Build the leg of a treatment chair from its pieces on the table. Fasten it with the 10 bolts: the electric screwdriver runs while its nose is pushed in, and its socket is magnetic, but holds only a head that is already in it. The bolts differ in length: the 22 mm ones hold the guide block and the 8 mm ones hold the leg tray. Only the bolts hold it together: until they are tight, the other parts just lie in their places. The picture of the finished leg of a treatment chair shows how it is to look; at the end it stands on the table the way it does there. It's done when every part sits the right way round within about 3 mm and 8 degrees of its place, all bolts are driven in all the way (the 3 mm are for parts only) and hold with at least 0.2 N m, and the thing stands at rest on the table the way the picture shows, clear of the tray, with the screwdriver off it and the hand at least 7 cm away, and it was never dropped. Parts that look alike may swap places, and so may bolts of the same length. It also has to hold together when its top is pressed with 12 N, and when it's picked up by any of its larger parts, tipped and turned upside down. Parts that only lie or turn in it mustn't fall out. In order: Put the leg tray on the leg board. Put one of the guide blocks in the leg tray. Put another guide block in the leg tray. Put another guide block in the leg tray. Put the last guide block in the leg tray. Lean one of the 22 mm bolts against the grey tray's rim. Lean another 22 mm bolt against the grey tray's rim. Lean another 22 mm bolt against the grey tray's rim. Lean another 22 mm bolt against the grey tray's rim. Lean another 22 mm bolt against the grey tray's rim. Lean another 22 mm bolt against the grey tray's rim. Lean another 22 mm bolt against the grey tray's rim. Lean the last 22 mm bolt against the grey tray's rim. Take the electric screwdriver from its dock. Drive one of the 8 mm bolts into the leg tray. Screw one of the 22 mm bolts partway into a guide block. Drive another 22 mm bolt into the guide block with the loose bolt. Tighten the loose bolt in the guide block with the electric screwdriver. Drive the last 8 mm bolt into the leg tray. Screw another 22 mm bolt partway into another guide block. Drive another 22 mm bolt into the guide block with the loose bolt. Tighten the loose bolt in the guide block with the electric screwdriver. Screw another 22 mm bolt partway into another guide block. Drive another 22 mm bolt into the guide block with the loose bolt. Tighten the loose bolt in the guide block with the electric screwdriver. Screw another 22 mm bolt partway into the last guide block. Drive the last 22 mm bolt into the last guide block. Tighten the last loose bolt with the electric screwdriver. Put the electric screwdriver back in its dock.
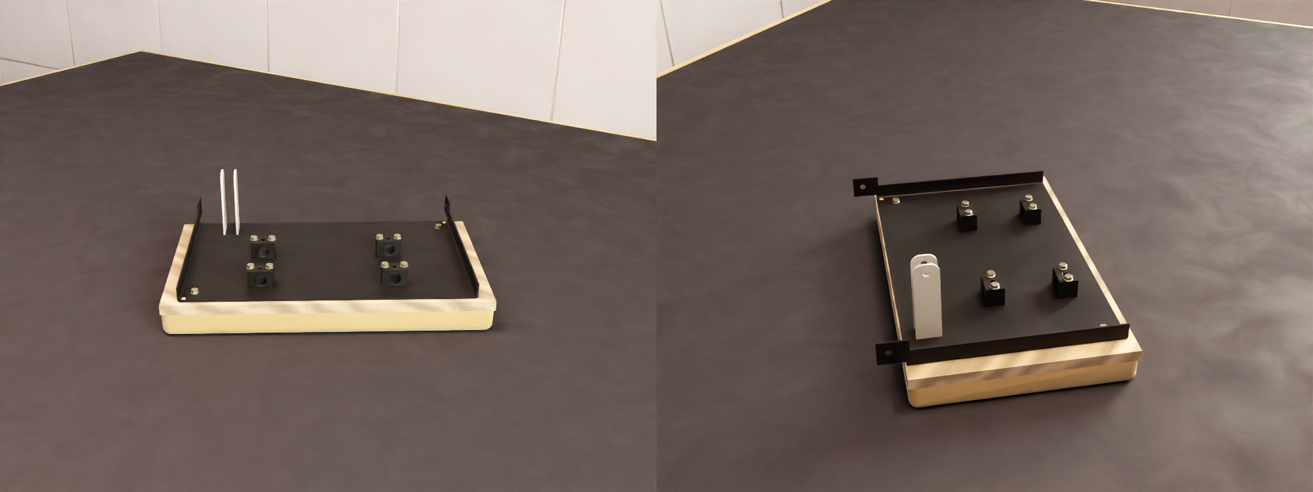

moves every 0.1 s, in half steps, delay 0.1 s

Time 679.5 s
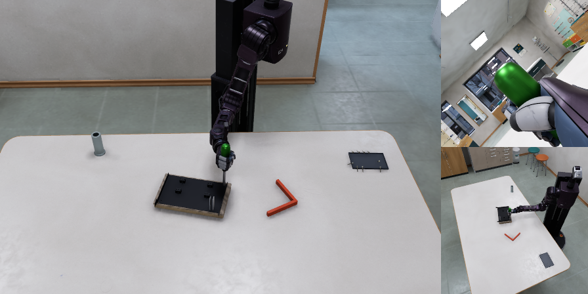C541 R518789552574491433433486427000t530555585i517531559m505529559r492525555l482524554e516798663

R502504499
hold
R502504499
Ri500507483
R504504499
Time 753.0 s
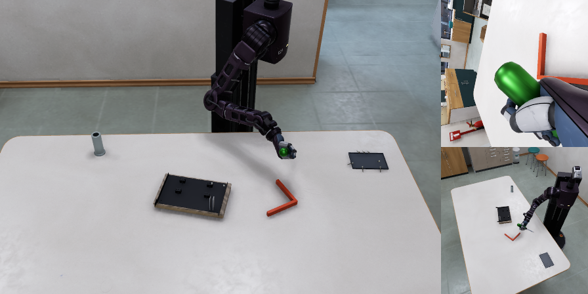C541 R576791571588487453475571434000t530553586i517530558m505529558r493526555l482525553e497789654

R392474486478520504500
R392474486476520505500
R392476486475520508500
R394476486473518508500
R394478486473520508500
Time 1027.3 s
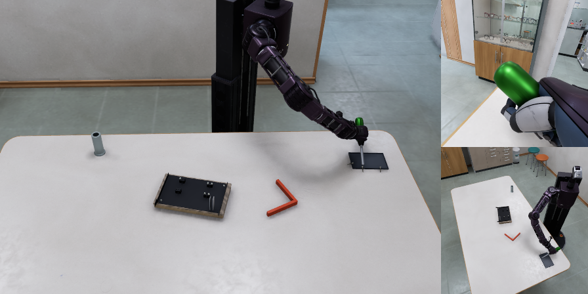C541 R649824632505580559599488507000t530554586i516531558m505529558r492526554l482525552e574747600

R496502491
hold
R499500496
hold
hold
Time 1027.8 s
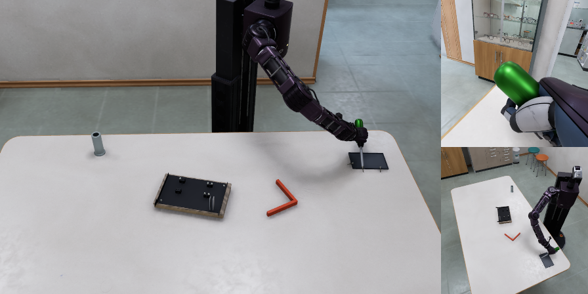C541 R648824630505580559599488508000t530554586i516531558m505529558r492526554l482525552e574747600

R500500500
hold
R500502500
hold
R500500504
R499500503
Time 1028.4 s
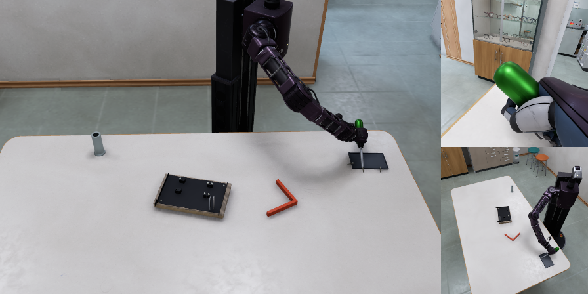C541 R649825630505581559599488507000t530554586i516531558m505529558r492526554l482525552e574748600

R499500503
hold
R498500501
hold
Ri501508488
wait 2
Rm500510492e507494502
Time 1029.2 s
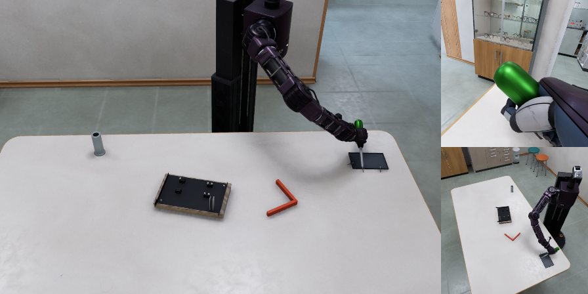C541 R648825630505581558599488508000t530554586i517531558m505529558r492526554l482525552e574748600

Rl500508488
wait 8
Rr499509491
R501498502
R500492504
R500486506m499511492
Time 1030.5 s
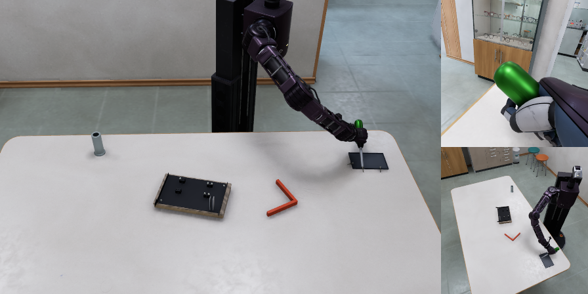C541 R648825630505581558599488508000t530554586i517531558m505529558r493526552l482525552e575747600

R499480509
R499478509i500509488
R498484507r498510493
Rr498510494
R499496503
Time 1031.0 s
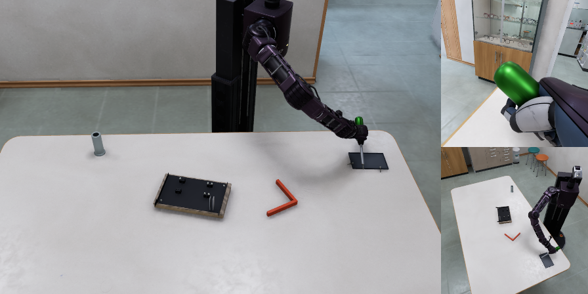C541 R648822631505581559599488507000t530554586i516531558m504529558r492526552l482525552e574744599

Rl501508487
hold
Rm500511492r499511494
hold
hold
Rl500508487
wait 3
Rr499511494
hold
Rm500510492
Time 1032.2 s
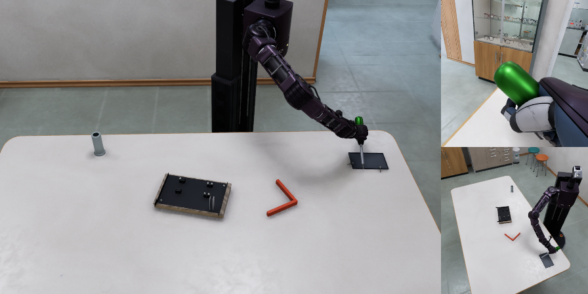C541 R648822632505580559599488507000t530554586i516531558m504529558r492526554l482526553e574744599

hold
hold
hold
hold
Rl500508486
hold
Ri501508487
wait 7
Rm501511492
hold
hold
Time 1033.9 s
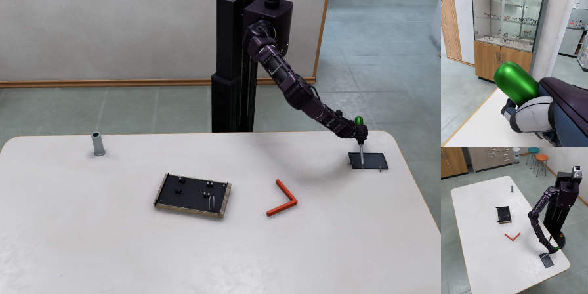C541 R648822632505580559599488507000t530554586i517531558m505529558r493526554l482525552e574744599

hold
hold
Rm499510492
hold
Rr498511494
hold
hold
hold
hold
Rr499510493
hold
Ri500509487
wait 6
Rr499510492
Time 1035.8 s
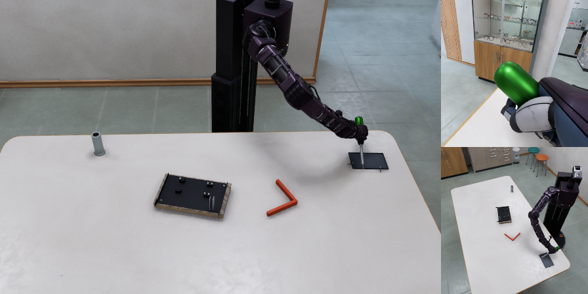C541 R648822632505580559599488507000t530554586i517531558m505529558r492526554l482525552e574744599

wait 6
Rl501508486
hold
hold
hold
hold
Rm500511493
hold
hold
hold
hold
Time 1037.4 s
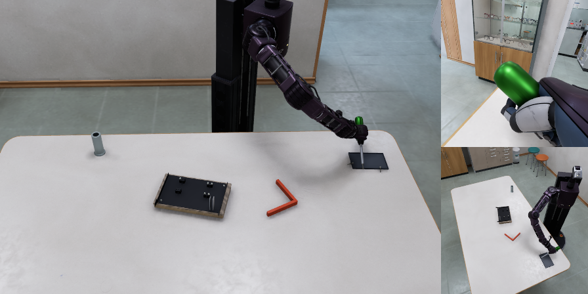C541 R648822632505580559599488507000t530554586i517530558m505529558r492526554l482525552e574744599

hold
hold
Ri501509488l500508487
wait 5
Rm499511492
hold
R493492498500504500500
R477484490501510497500
R453474478503518492500
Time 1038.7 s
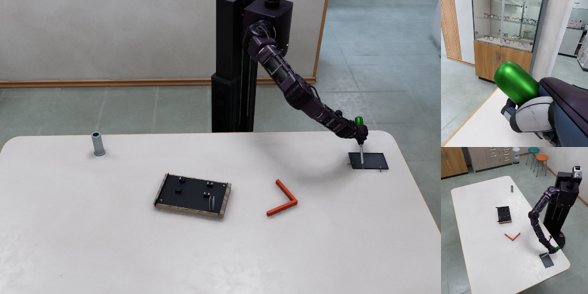C541 R648821632506580559599488507000t530554586i517531558m504529558r492526554l482525552e574744599

R425470467504526488500
R407468459508534486500r500510492
R399472456509536486500
R403474456509536484500
R414478461508534486500r499510492
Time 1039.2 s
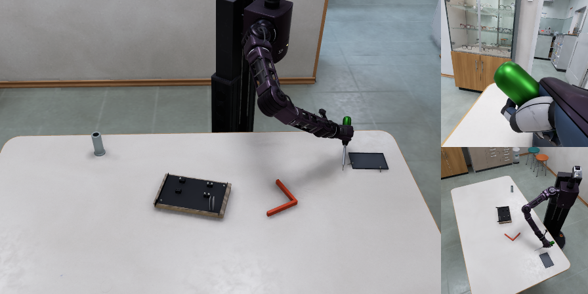C541 R631815624526576560596480483000t530554586i517531558m504529558r493526554l482525552e545747591

R423480463506532487500i500509488
R430480465506528487500
R433482466506526487500
R433482466506526489500m500510492r498510492
R433484466506528489500
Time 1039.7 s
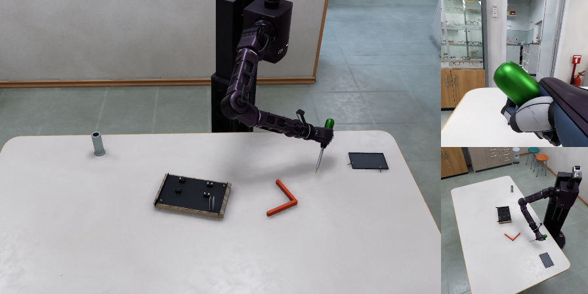C541 R613810614549569554586471458000t530554586i516531558m504529558r493526554l482525552e514754597

R433484466505528490500
R429486466506530487500
R419482463508532486500
R411480459509536484500
R405478455507538484500m501511492
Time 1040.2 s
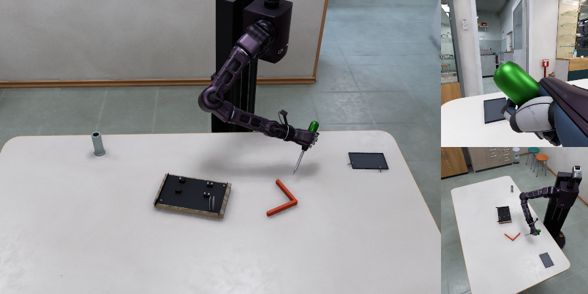C541 R596806606567560543571466438000t530554586i516531558m504529557r492526554l482525552e492758612

R405476455507540484500r499510494
R408476456509540486500e438508599
R409476458509540484500
R408476456509540484500
R405476455509540484500
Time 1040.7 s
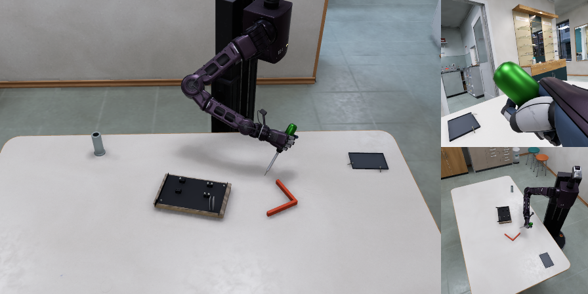C541 R573800595584549523543464417000t530554586i516531558m505529557r493526553l482525552e475759635

R406482453509540484500m499511493
R406484453509538484500r498511495
R410486456509538484500
R410486456509540484500l501508488
R410486458509540484500
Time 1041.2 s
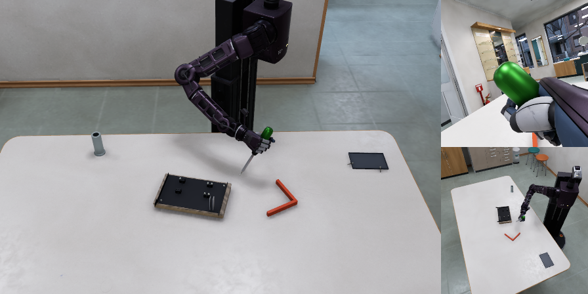C541 R551795583593537497511466407000t530554586i516531558m504529558r492526553l482525552e469758653

R408482456509540484500
R408482456509540484500i501508488
R410484458509540484500
R410484458511540483500l500508488
R410484456511540483500r499511495
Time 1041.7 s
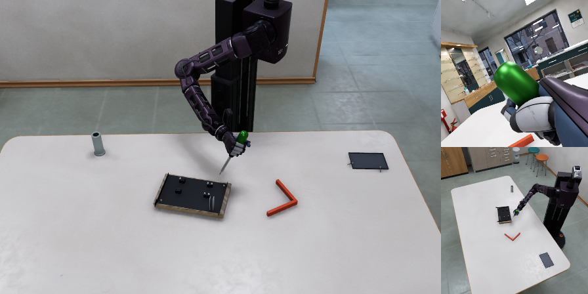C541 R529790572592526470477473407000t530554586i517531558m504529558r492526553l482526552e469760664

R410484456509540484500
R413486454509540484500
R413484454509540484500
R415484454509540484500m500510492
R414486456509540484500
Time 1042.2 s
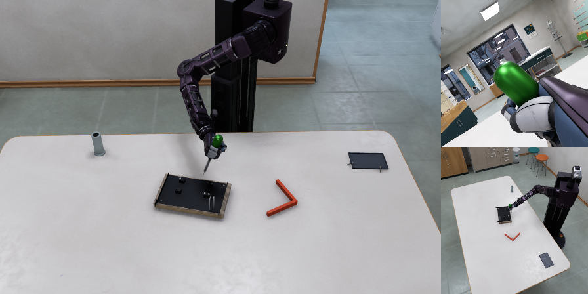C541 R507786560581517444446485417000t530554586i517531558m504530558r492526554l482526552e472764667

R414486456508540482500
R415488458509540484500
R415488458511540483500
R418494459511538483500
R429502466508534486500e529530463
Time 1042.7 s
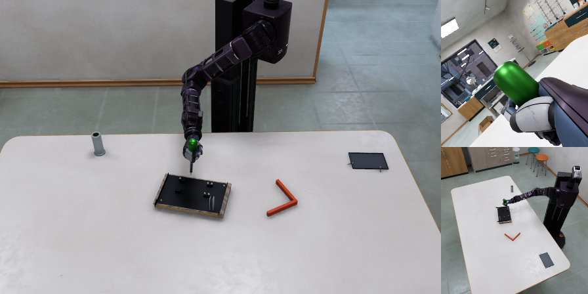C541 R485781549561512422422498438000t530554586i517531558m505529558r493526554l482526552e477771664

R452518476505524492500
R476524488504514494500
R492520497503508497500
hold
Rl500508487
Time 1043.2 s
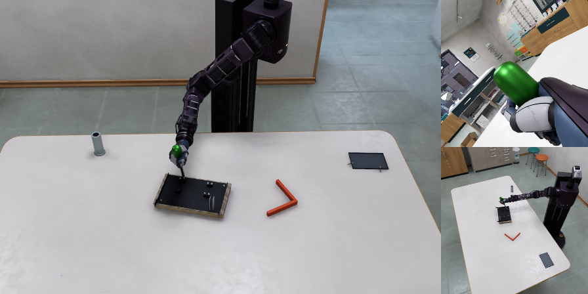C541 R473784543548511413412506452000t530554586i517531558m505529558r493526554l482526552e481776658

hold
R504498500503500501500
hold
hold
R503498501
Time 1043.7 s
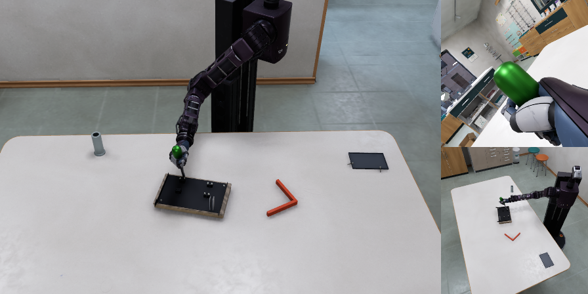C541 R474784543548512413412507453000t530554586i517531558m505529558r493526554l482526552e482777658

hold
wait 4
R503500501
R501502502
R501504502
R501504502
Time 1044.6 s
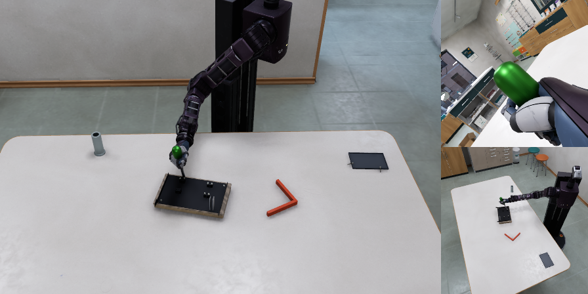C541 R473785543548512413412507453000t530554586i517531558m505529558r493526554l482526552e482777658

hold
R503500501
R503500501
hold
Ri500509488
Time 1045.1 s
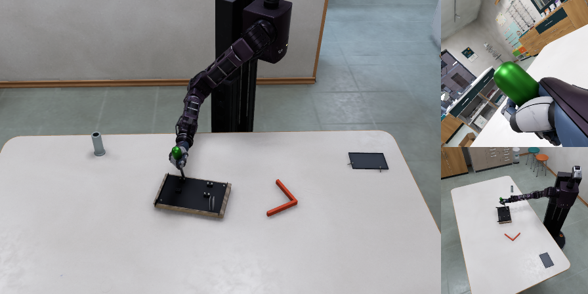C541 R473785543548512413412507453000t530554586i517531558m505529558r493526554l482526552e482777658

R502500499l500507487
R503498497r498510494
R503498497
hold
R502498499
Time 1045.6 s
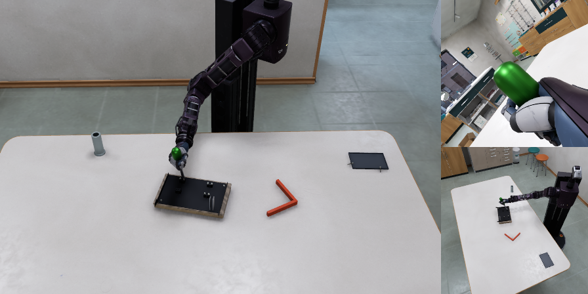C541 R473786542548512413412507453000t530554586i516531558m505529558r492526553l481525552e482777658

hold
hold
R504498500
hold
hold
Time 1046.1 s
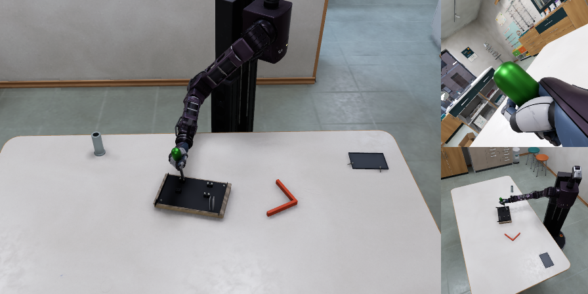C541 R473786542548512413412507453000t530554586i516531558m505529558r492526553l481525552e482776657

R503498501r499511495l500508486
hold
hold
hold
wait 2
Rl501508487
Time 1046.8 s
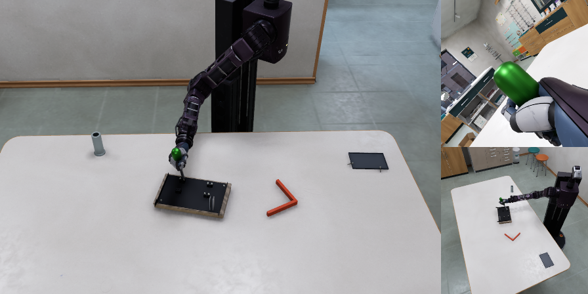C541 R473786542548512413412507453000t530554586i516531558m505529558r492527554l482525552e482777657

Rr499510493
hold
R503496503498500501500
R504494509494500502500
R507492517491500504500
R510490526484500504500i501508488
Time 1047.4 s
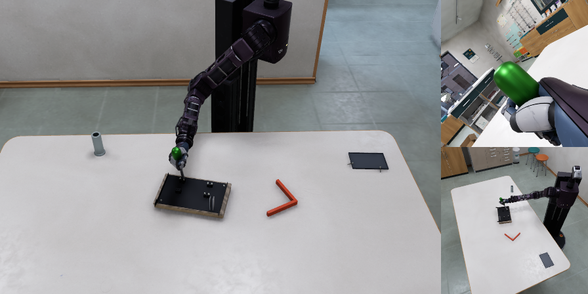C541 R473786543548510413412505453000t530554586i516531558m505529558r492526554l482525552e482777658

R510488532478500504500
R510490537474500506500
R512490541472500506500
R513494540474500506500
R512498536479500506500
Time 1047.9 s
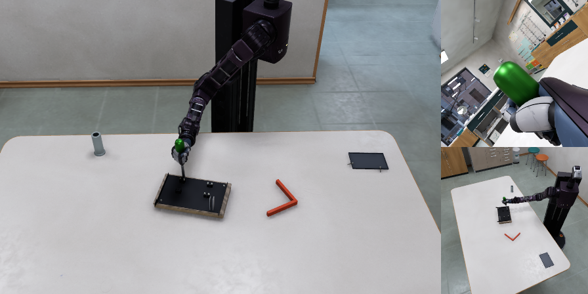C541 R475783550547495412412492453000t530554586i517531558m505529558r492526554l482525552e488782665

R510502526484500504500
R506502515491500504500
R505502507
Rr499510493
R503500501
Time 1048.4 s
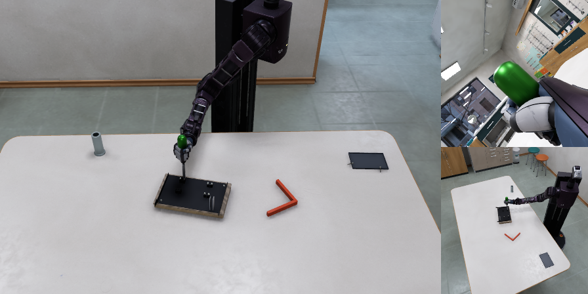C541 R476784555547488413412485454000t530554586i517531558m505529558r492526554l482525552e491785668

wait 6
Rr498510492
hold
hold
Rl500508488
hold
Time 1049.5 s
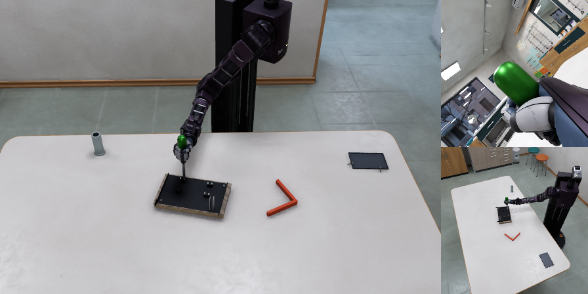C541 R476784555547488413412485454000t530554586i517531558m505529558r492526553l482525552e491785668

R503500501r499510494
R503502501
hold
R504502500r499511494
hold
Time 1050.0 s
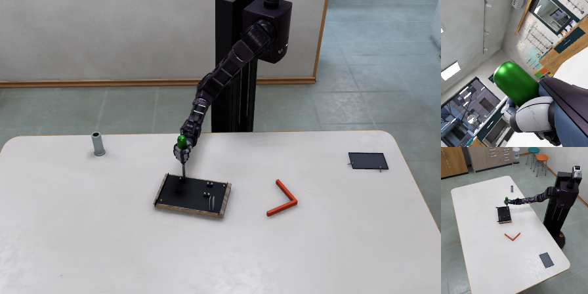C541 R476784555547488413412485454000t530554586i517531558m505529558r492526553l482525552e491785668

Rr499511495
hold
Ri500509488
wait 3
Rm499511493
hold
Rr498511495
hold
Re491494499
hold
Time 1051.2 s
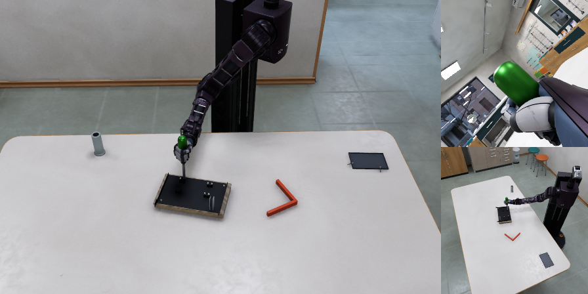C541 R476784555547488413412485454000t530554586i516531558m504530558r492526554l482526552e491785668

Rr499510493
Rm500510492
hold
Rl500508487
hold
hold
Rr499510493
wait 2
R502502499
R502504499r499510492
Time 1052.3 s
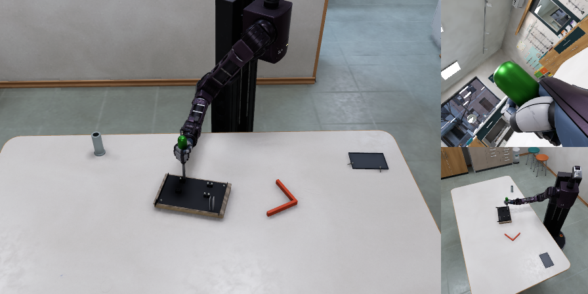C541 R476784555547488413412485454000t530554586i516531558m504529558r492527554l482525552e490784668

R504506499i501508488
Rm500510492
R504504499
hold
R504504499
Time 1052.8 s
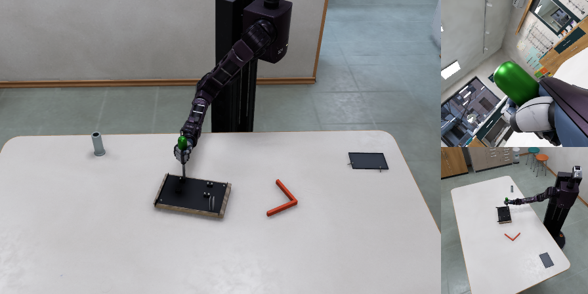C541 R476785554548489413412485454000t530554586i517531558m505529557r493526554l482525552e490784668

R503504501
R503506501
R502504499r498510493
hold
R502504499
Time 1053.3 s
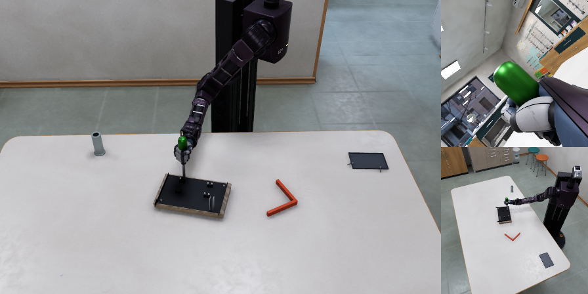C541 R476785554548489413412485454000t530554586i517531558m505529557r492526554l482525552e490784668

R504506499
Rm500511493
R504504500
hold
R503504503
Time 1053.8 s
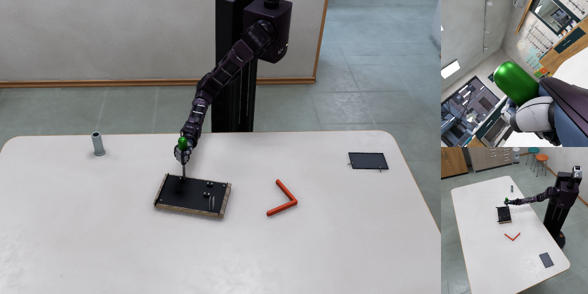C541 R476786554548490413412485454000t530554586i517531558m505529558r492526554l482525552e490784668

hold
R501504502
R500506500r499510492
hold
R504504499
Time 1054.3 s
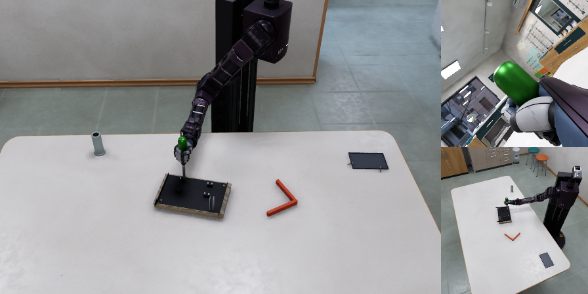C541 R476786554548489413412485454000t530554586i517531558m505530558r492526554l482525552e490784668

hold
Rl501508487
Rr499510494
hold
Ri500508488
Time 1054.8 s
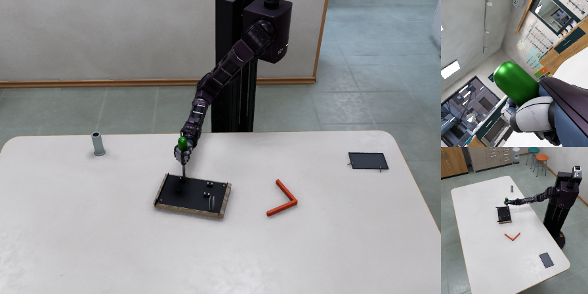C541 R476786554548489413412485454000t530554586i517531558m505530558r493526553l482525552e490784668

Rr499511494
Rm499510492
hold
Rr498511495
R503504501
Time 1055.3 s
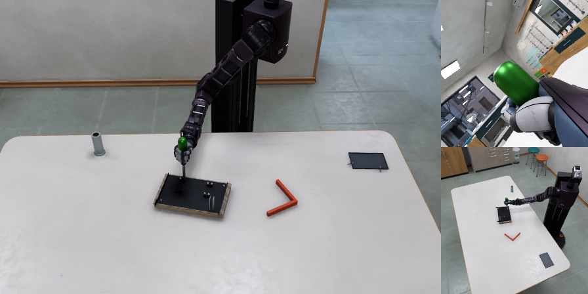C541 R476786554548489413412485454000t530554586i517531558m504529558r493526553l482525552e490784668

R503506501
Rl500508488
hold
hold
hold
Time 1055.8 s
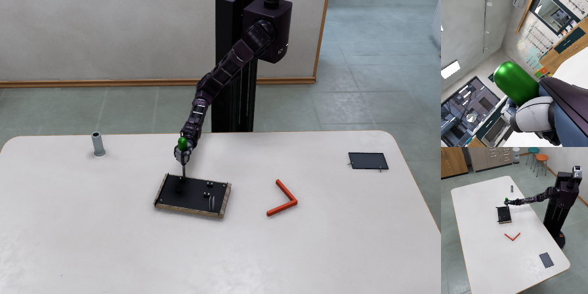C541 R476786554548489413412485454000t530554586i517531558m504529558r492527554l482526552e490784668

R502506499r499510493
hold
Rm500510492
hold
hold
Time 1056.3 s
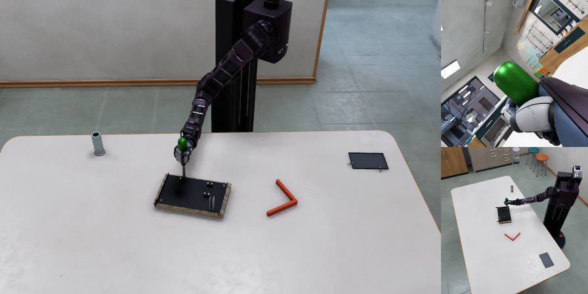C541 R476786554548489413412485454000t530554586i517531558m504529558r492527554l482526552e490784668

hold
R504506500
hold
hold
Rr499510492
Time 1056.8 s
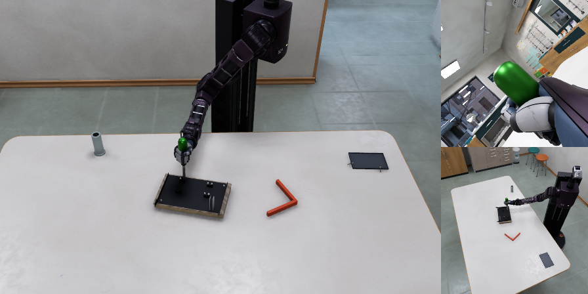C541 R476787554548489413412485454000t530554586i517531558m505529558r492527554l482526552e490785668

hold
hold
R502506499m500511493
hold
hold
